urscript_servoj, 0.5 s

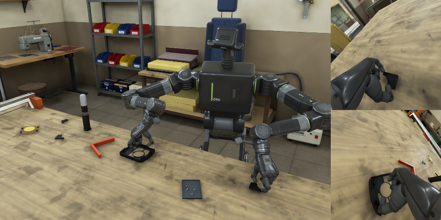R joints 62 62 -51 119 49 -111 103, 457 -353 49, -6 12 -99, 47 -87 -14, 31, tips 16 15 108, 16 79 108, 6 43 74, -10 40 66, -21 39 60. L joints 89 43 -91 105 -138 79 -80, 572 187 13, 6 -12 -99, -88 -48 0, 25, tips 17 -19 107, 17 -74 107, 6 -45 63, -10 -43 56, -22 -42 51. Torso joints 180. Base. Camera 1535 84 734, -88 -26 -39, -28 96 -2
servoj([1.0792, 1.0827, -0.8845, 2.0739, 0.8476, -1.9316, 1.7977]) # right
rq_move(172) # right
set_thumb([0.016, 0.015, 0.108]) # right
set_index([0.016, 0.079, 0.108]) # right
set_middle([0.006, 0.043, 0.074]) # right
set_ring([-0.010, 0.040, 0.066]) # right
set_little([-0.021, 0.039, 0.060]) # right
servoj([1.5475, 0.7528, -1.5941, 1.8412, -2.4109, 1.3872, -1.4018]) # left
rq_move(188) # left
set_thumb([0.017, -0.019, 0.107]) # left
set_index([0.017, -0.074, 0.107]) # left
set_middle([0.006, -0.045, 0.063]) # left
set_ring([-0.010, -0.043, 0.056]) # left
set_little([-0.022, -0.042, 0.051]) # left
set_torso([0.180])
set_base([0.000, 0.000, 0.0000])

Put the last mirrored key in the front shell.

set_index([0.015, 0.079, 0.108]) # right
servoj([1.5473, 0.7575, -1.6098, 1.8928, -2.3999, 1.2382, -1.5843]) # left
rq_move(228) # left
set_thumb([0.017, -0.023, 0.105]) # left
set_index([0.017, -0.070, 0.106]) # left
set_little([-0.021, -0.041, 0.051]) # left
set_base([0.000, 0.000, 0.0003])
